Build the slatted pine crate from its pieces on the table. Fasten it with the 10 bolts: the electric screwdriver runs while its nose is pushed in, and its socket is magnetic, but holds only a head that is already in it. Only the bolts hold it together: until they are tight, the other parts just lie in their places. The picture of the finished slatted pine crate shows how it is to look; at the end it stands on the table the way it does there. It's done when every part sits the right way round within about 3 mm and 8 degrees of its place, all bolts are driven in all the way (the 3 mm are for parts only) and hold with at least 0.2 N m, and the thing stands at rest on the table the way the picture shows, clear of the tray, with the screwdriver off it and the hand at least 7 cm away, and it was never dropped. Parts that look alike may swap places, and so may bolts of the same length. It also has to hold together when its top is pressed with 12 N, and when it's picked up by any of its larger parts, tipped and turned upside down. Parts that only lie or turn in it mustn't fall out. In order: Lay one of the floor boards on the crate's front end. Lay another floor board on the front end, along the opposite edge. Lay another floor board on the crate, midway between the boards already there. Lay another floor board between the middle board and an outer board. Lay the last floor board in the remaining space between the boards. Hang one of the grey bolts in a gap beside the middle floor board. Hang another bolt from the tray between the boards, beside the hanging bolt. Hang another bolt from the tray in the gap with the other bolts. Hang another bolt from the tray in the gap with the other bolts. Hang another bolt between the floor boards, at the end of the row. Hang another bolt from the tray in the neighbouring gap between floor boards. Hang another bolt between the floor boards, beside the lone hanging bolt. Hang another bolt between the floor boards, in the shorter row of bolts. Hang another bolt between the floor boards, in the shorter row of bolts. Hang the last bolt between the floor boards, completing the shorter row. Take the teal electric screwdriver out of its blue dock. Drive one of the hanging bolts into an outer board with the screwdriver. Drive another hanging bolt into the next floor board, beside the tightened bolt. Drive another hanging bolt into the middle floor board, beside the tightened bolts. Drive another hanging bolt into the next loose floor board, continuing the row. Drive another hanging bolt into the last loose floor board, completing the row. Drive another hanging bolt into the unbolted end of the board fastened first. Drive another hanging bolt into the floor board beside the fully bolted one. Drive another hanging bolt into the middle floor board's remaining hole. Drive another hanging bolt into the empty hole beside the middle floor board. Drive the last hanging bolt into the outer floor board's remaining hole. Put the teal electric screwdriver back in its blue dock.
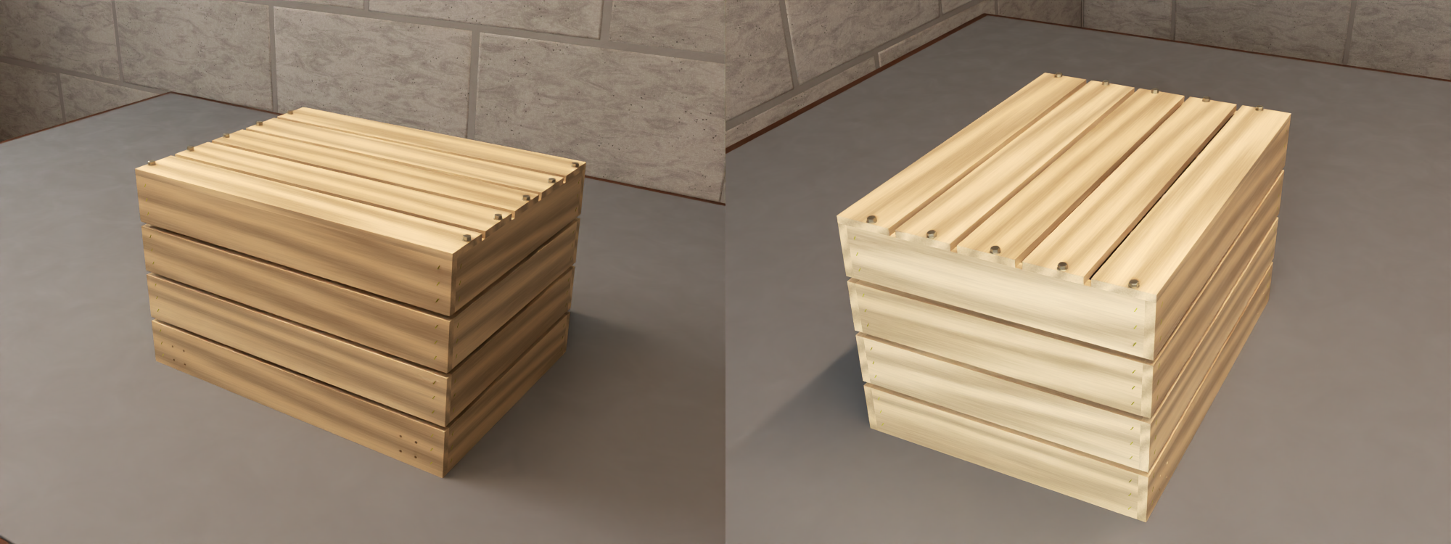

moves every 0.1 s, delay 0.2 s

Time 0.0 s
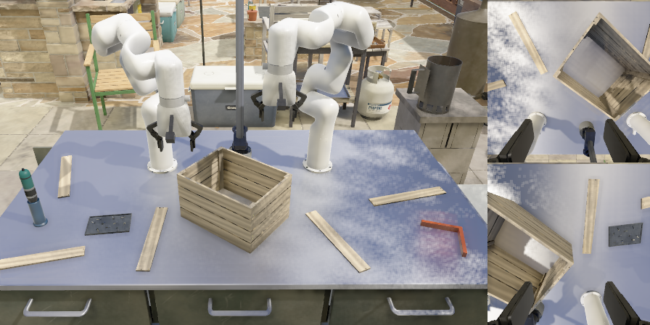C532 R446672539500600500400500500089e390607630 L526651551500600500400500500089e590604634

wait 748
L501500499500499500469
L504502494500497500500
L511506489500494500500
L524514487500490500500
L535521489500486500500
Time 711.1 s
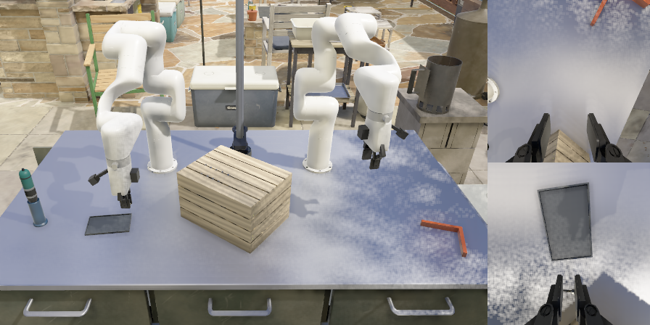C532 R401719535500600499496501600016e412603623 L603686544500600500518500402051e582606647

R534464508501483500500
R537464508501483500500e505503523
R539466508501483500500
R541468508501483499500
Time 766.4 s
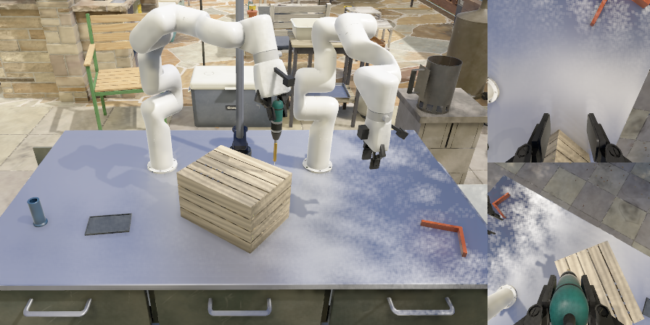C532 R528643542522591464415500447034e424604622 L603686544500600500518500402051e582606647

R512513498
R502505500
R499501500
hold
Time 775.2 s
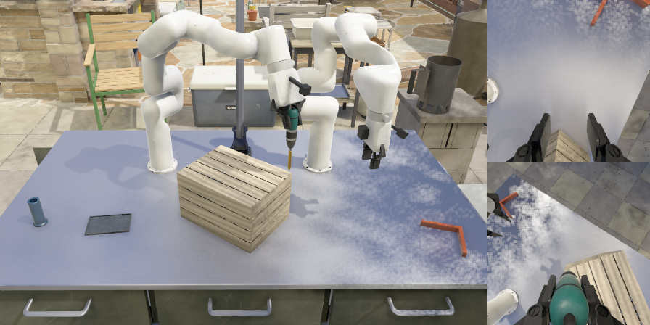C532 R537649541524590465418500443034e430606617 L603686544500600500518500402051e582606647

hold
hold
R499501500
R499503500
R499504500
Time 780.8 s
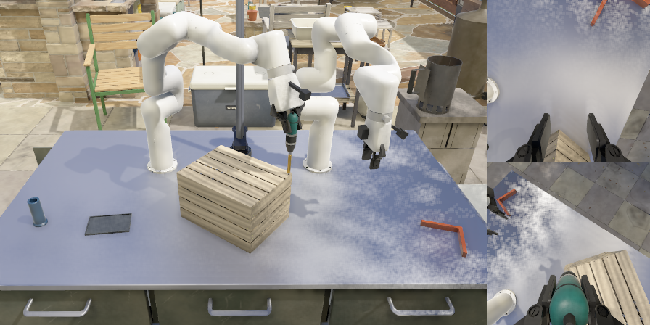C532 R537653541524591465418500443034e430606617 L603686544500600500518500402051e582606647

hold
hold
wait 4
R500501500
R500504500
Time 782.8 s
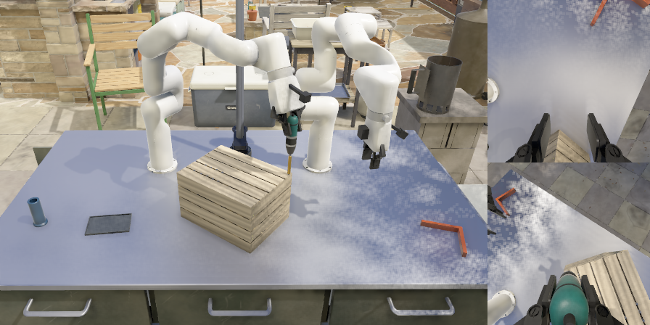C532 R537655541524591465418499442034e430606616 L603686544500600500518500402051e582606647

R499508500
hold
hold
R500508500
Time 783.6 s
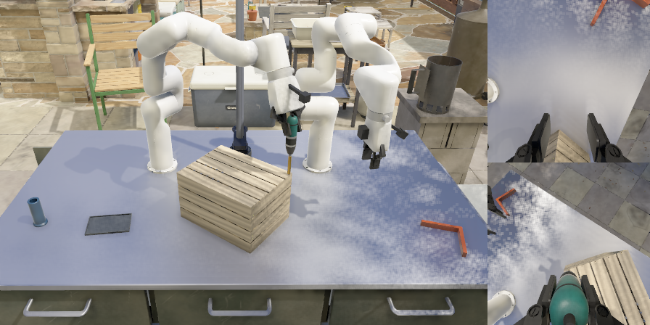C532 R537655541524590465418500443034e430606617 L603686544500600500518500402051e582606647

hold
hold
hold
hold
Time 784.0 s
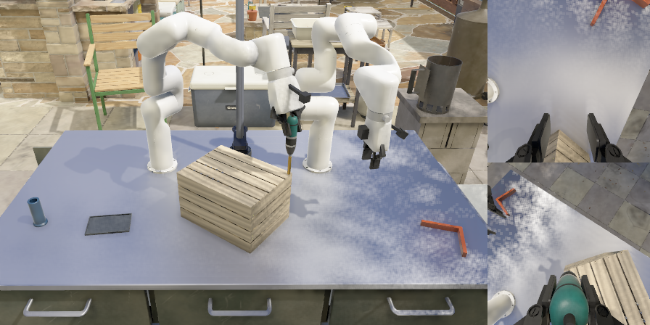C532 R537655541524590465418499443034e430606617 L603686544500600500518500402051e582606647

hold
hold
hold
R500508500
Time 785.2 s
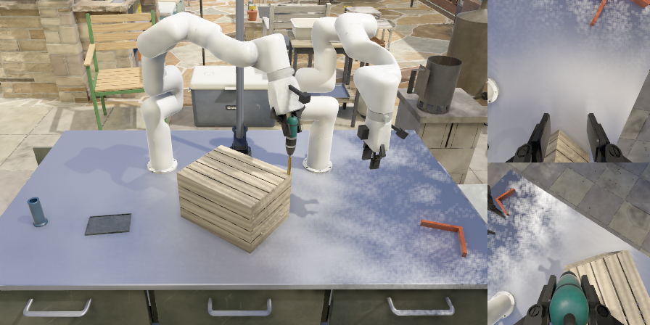C532 R537656541524590464418499443034e430606617 L603686544500600500518500402051e582606647

R499508500
hold
hold
hold
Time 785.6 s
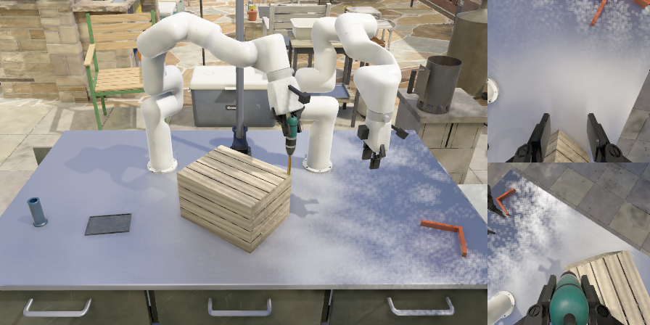C532 R537656541524590465418500442034e430606617 L603686544500600500518500402051e582606647

R499508500
R499509500
hold
hold
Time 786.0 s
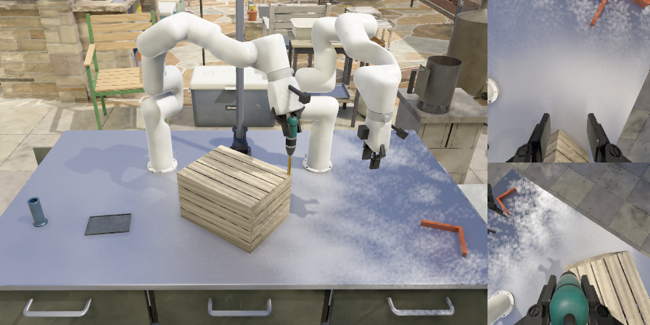C532 R537656541525590465419499442034e430606617 L603686544500600500518500402051e582606647

R500509500
R500509499
hold
R499507500
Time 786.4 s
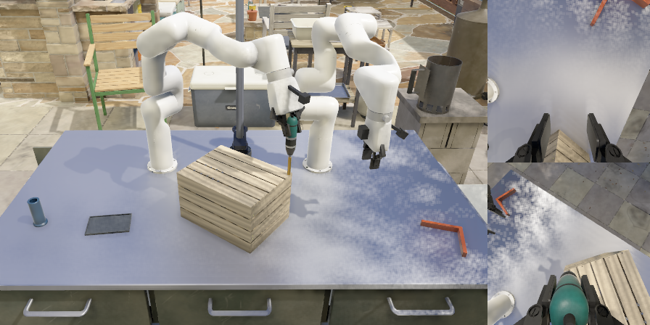C532 R537656541524590465418500442034e430606617 L603686544500600500518500402051e582606647

R499503500
R499500500
R499499499
R499499499
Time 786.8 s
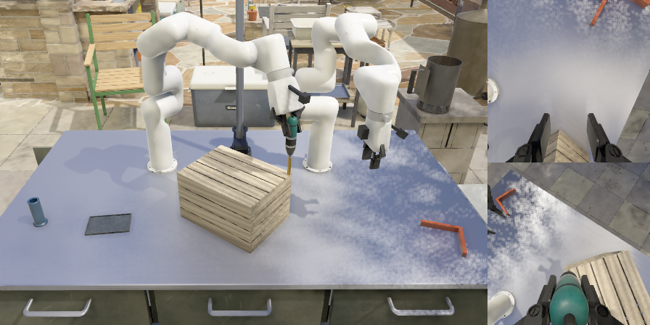C532 R537655541524590465418500442034e430606617 L603686544500600500518500402051e582606647

R499497499
R499496500
R500495500
R500493500
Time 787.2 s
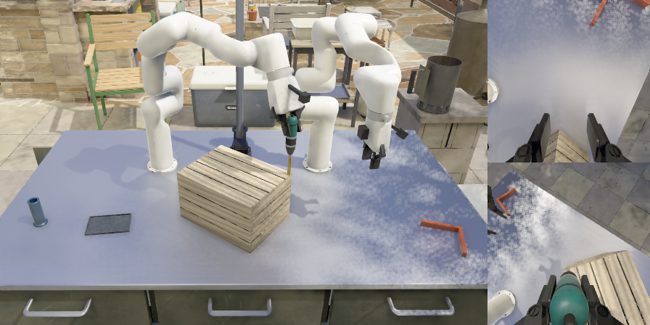C532 R537655541525590465418500442034e430606617 L603686544500600500518500402051e582606647

R500491500
R500488500
R500486501
R496483501499501499500
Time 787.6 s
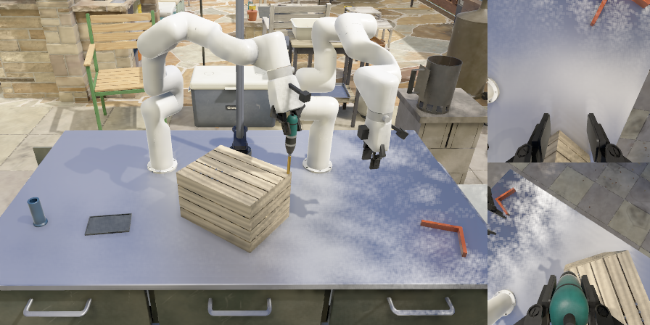C532 R537654541523591465418499443034e430606616 L603686544500600500518500402051e582606647

R485478501499503498500
R471480500500505500500
R459488500501506501500
R452489503501506500500
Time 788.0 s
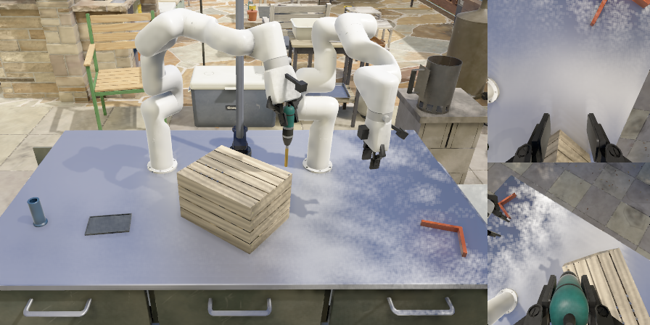C532 R532646541523590463416499445034e428606618 L603686544500600500518500402051e582606647

R449489504500507500500
R448496504500507501500
R450501503501507501500
R450501502501507500500
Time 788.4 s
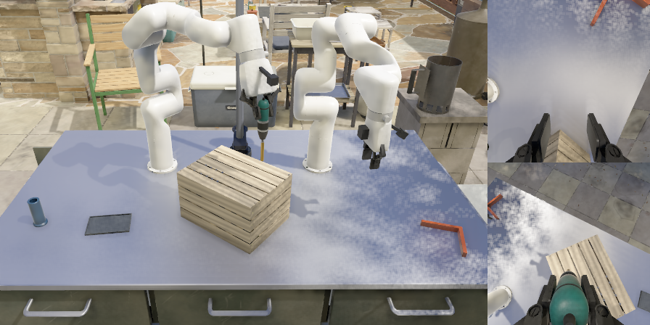C532 R512642543519590462412499453034e417603628 L604686544500600500518500402051e582606647

R452503501500506500500
R456507501500506501500
R465513502500506501500
R477514503500504500500
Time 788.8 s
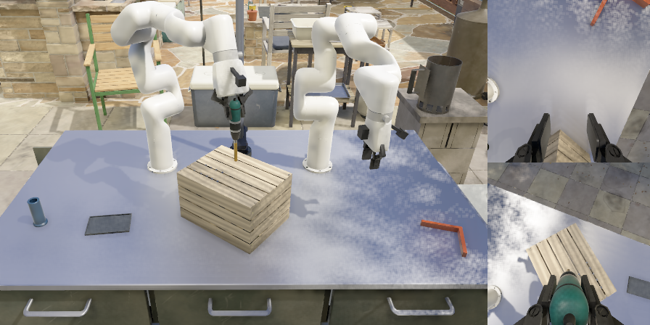C532 R490643543516590460407499462034e405604639 L603686544500600500518500402051e582606647

R490510501
R498505500
hold
hold
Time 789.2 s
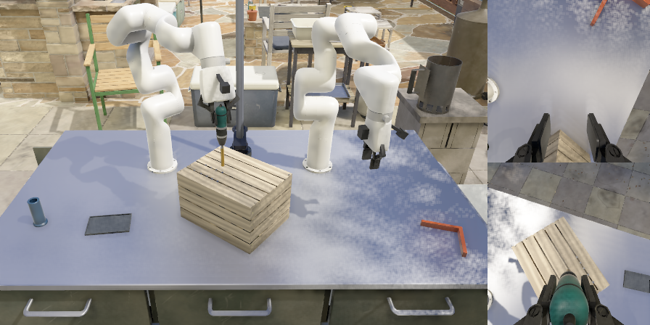C532 R482649544514590460406499467034e400606645 L603686544500600500518500402051e582606647

hold
R500499501
hold
R500499500
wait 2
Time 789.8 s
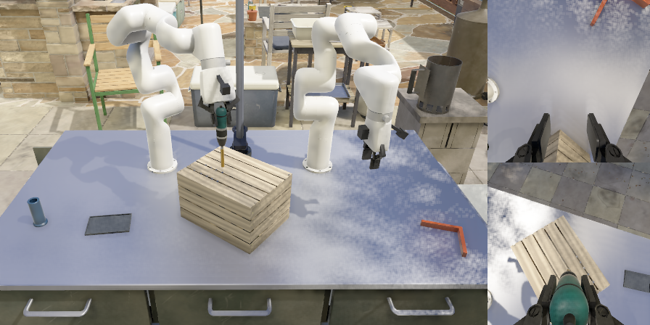C532 R482649544514591460406499467034e400606645 L603686544500600500518500402051e582606647

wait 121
R499499500
R496502496502500498500
R493506492505500496500
R492510491506500496500
R494510492505500496500
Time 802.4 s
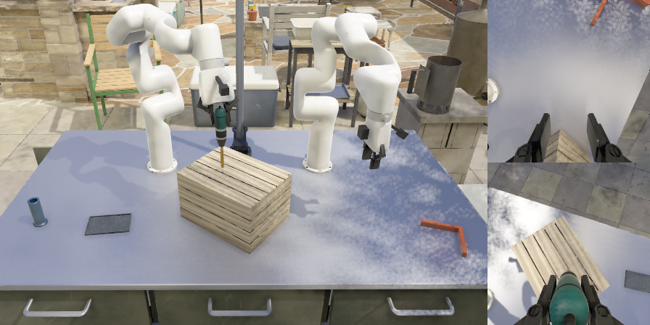C532 R481650543515591462406502467034e399606645 L603686544500600500518500402051e582606647

R496508495504500497500
R497505497
R500502499
R500501499
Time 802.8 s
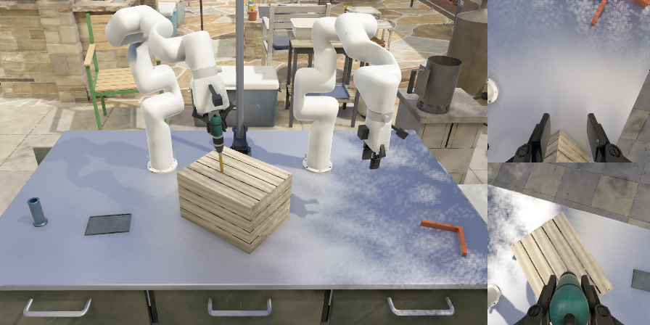C532 R478654540520593468406509467034e400606643 L603686544500600500518500402051e582606647

R499501500
R499501500
hold
R500501500
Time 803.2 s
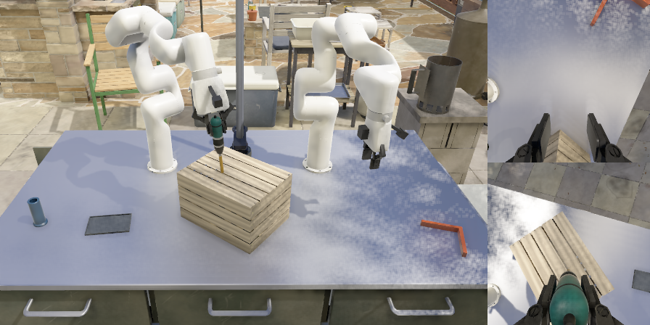C532 R478655540520593468406509467034e400606643 L603686544500600500518500402051e582606647

R500501500500501500500
hold
R500501500500500500500
hold
hold
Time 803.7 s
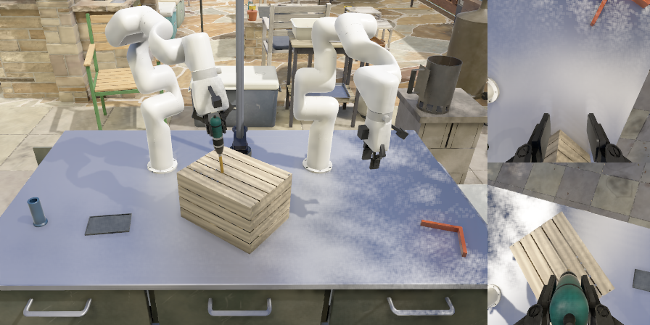C532 R478655540520593468406509468034e400606643 L603686544500600500518500402051e582606647

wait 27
R499501501
R499502501
hold
R500504499501500500500
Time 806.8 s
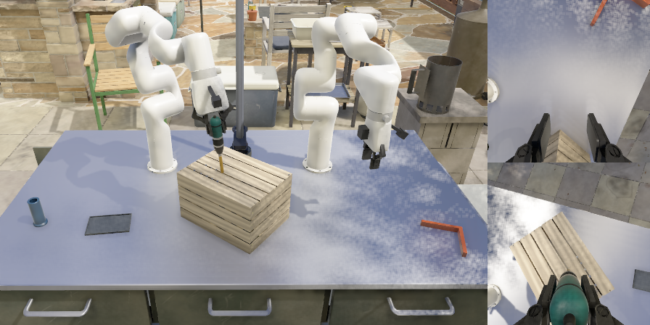C532 R478655540521592468406510467034e399606643 L603686544500600500518500402051e582606647

R499505498502500499500
R498506496503500499500
R498507496503500498500
R498507496503500498500
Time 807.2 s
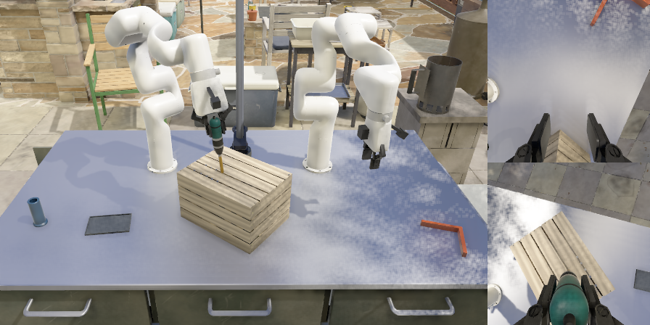C532 R478656539522593469406511468034e399606643 L603686544500600500518500402051e582606647

R497506496504500498500
R496506496504500498500
R496506496504500498500
R496506496505499498500
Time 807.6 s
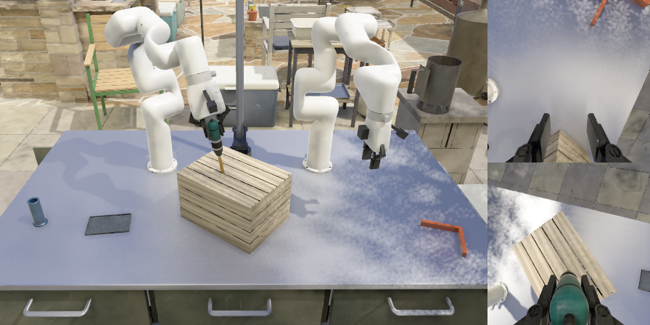C532 R476657537526593474407517468034e400606641 L603686544500600500518500402051e582606647

R496506496505499499500
R497506497504500498500
R497507496504500498500
R499505498
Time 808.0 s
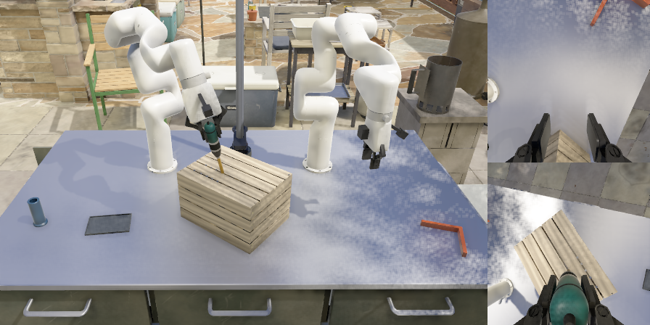C532 R475657535530593479408522469034e400605639 L603686544500600500518500402051e582606647

R502501503499500503500
R506496508495500506500
R508494510493500507500
R509492511492500507500
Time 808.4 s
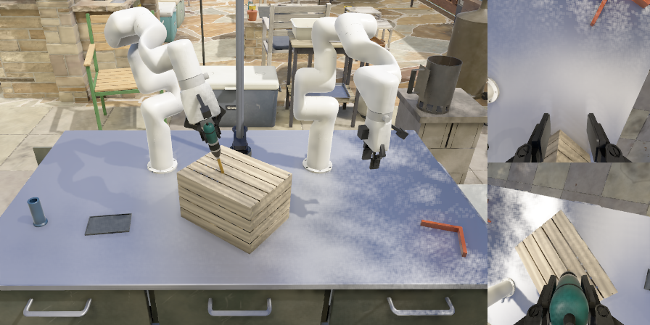C532 R475657535529593479407522469034e400605638 L603686544500600500518500402051e582606647

R509490512491500507500
R510487513490500507500
R511488514490500507500
R509489511493500505500
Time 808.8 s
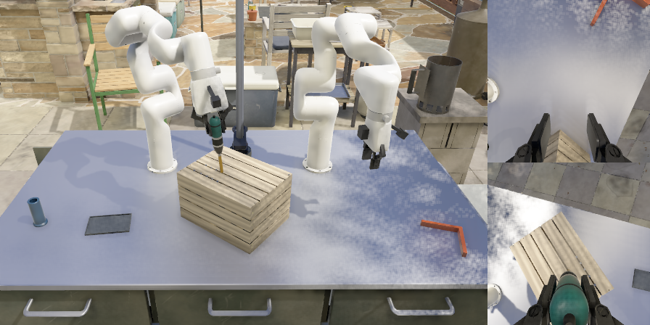C532 R478654540519593467406508468034e400606642 L603686544500600500518500402051e582606647

R504488505497500502500
R508483499499498501500
R521478496500496500500
R535480492501496500500
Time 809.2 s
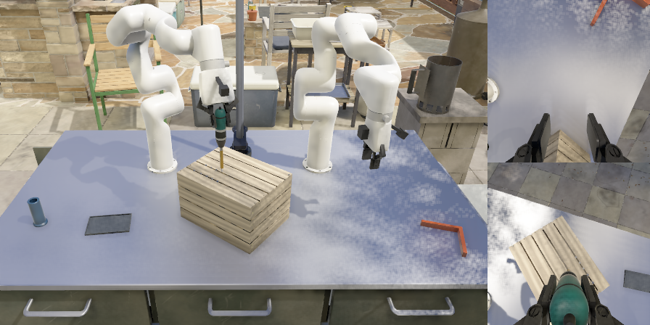C532 R481649544513590459406499467034e399606645 L603686544500600500518500402051e582606647

R546485487500496500500
R553492486500494500500
R554498487499494500500
R554500486499494499500
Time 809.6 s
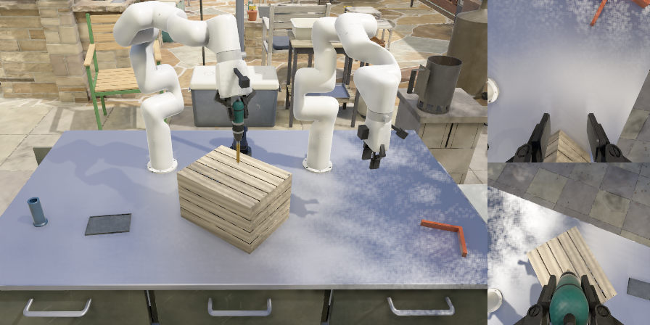C532 R498642539516591461408499461034e408604636 L603686544500600500518500402051e582606647

R554504485499494499500
R548508487499495499500
R538514491499496499500
R525514494499497499500
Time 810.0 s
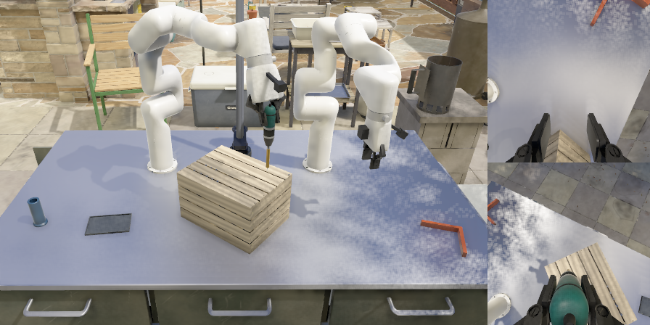C532 R521644533519591463412499453034e423604621 L603686544500600500518500402051e582606647

R510511498
R501503499
hold
R499500500
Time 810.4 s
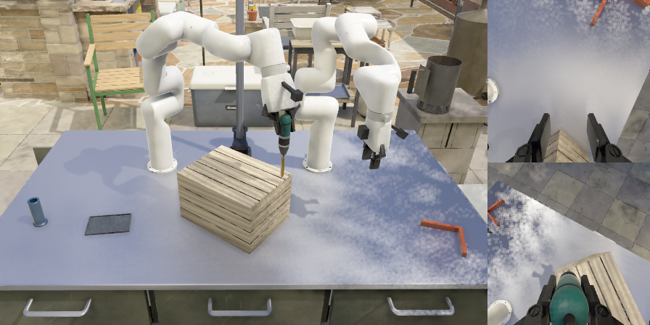C532 R530649531521590462413499450034e431607614 L603686544500600500518500402051e582606647

R499499500500500500500
hold
hold
R500498500
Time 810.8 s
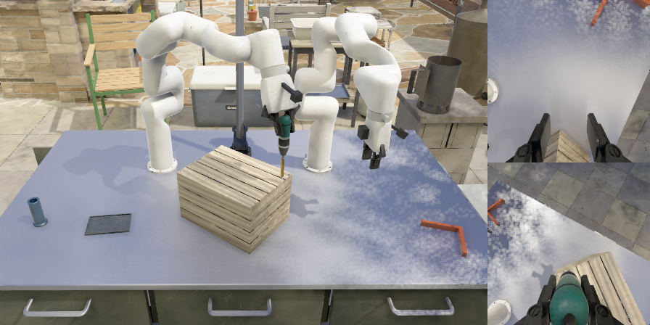C532 R530650531521590463414499450034e430607615 L603686544500600500518500402051e582606647

hold
hold
hold
hold
hold
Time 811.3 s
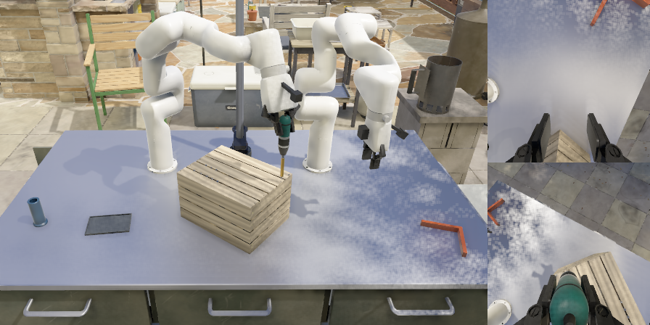C532 R530649531521590463413499450034e430607615 L603686544500600500518500402051e582606647

hold
hold
hold
hold
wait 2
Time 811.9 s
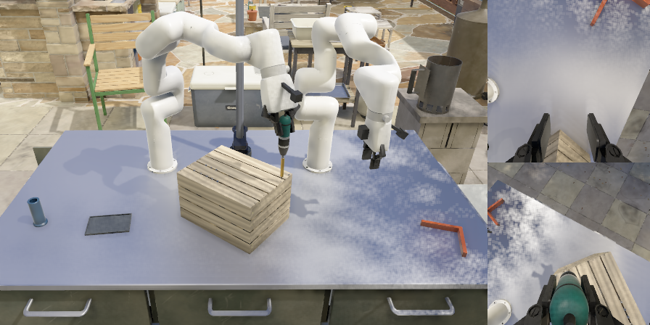C532 R530650531521590463413499450034e430607615 L603686544500600500518500402051e582606647

hold
hold
hold
hold
hold
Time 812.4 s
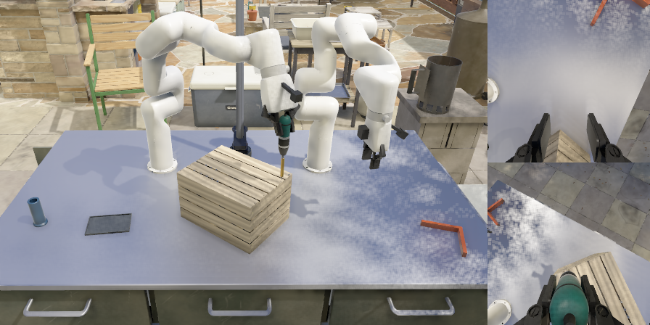C532 R530649531521590463413499450034e430607615 L603686544500600500518500402051e582606647

hold
hold
hold
hold
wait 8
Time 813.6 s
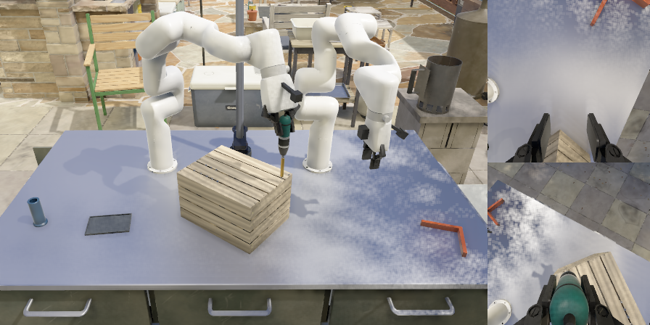C532 R530649531521590463413499450034e430607615 L603686544500600500518500402051e582606647

hold
hold
hold
hold
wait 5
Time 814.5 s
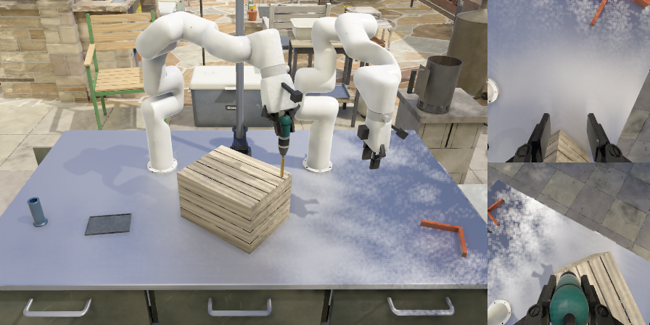C532 R530649531521590463413499450034e430607615 L603686544500600500518500402051e582606647

hold
hold
hold
hold
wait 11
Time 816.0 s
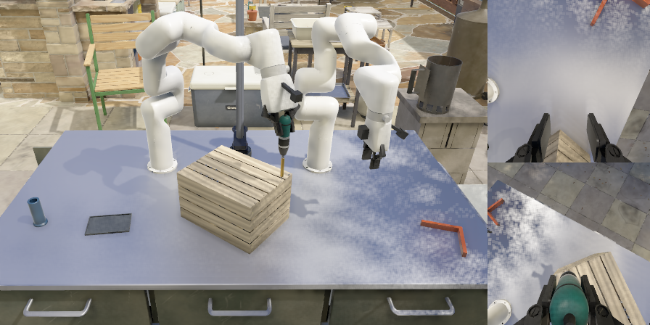C532 R530649531521590463413499450034e430607615 L603686544500600500518500402051e582606647

hold
hold
hold
hold
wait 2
